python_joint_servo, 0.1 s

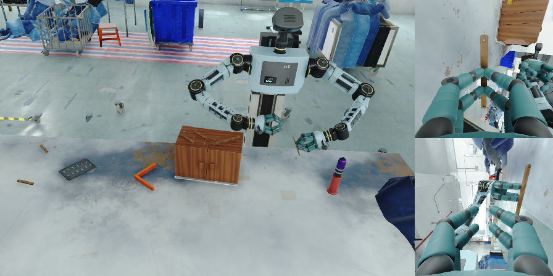R joints 46 57 -73 109 -15 40 -108, 406 -13 953, 0 100 0, 0 0 -100, 17, tips 19 -16 131, 19 16 131, -19 17 131, -19 -17 131. L joints 53 62 -79 100 -40 46 -90, 430 103 848, 0 -90 -44, 4 -44 90, 0, tips 18 6 129, 19 -6 129, -19 -6 129, -19 6 129. Torso joints 654. Base. Camera 1868 -400 1832, -83 1 -56, -2 100 5
right.servo_j([0.798, 0.987, -1.268, 1.903, -0.257, 0.695, -1.893])
right.gripper.move(0.017)
right.move_thumb(0.019, -0.016, 0.131)
right.move_index(0.019, 0.016, 0.131)
right.move_middle(-0.019, 0.017, 0.131)
right.move_ring(-0.019, -0.017, 0.131)
left.servo_j([0.918, 1.082, -1.384, 1.751, -0.699, 0.809, -1.563])
left.gripper.move(0.000)
left.move_thumb(0.018, 0.006, 0.129)
left.move_index(0.019, -0.006, 0.129)
left.move_middle(-0.019, -0.006, 0.129)
left.move_ring(-0.019, 0.006, 0.129)
torso.move(0.654)
base.move(0.000, 0.000, 0.000)

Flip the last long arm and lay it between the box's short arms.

right.servo_j([0.727, 0.938, -1.271, 1.817, -0.266, 0.732, -1.973])
right.gripper.move(0.016)
right.move_middle(-0.019, 0.016, 0.131)
right.move_ring(-0.019, -0.016, 0.131)
left.servo_j([0.826, 1.082, -1.324, 1.730, -0.574, 0.831, -1.709])
left.move_thumb(0.018, -0.017, 0.114)
left.move_index(0.019, 0.027, 0.103)
left.move_middle(-0.019, 0.028, 0.102)
left.move_ring(-0.019, -0.027, 0.103)
